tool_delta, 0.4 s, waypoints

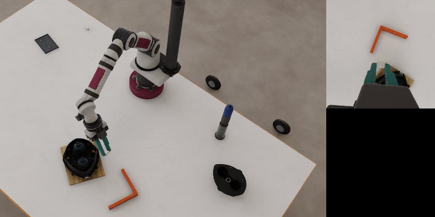R -133 1479 786, 26 93 -24, -69 0 -73, 18. Camera 1655, 5 83 56, 100 -6 0

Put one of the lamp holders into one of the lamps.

R429553500478542535482
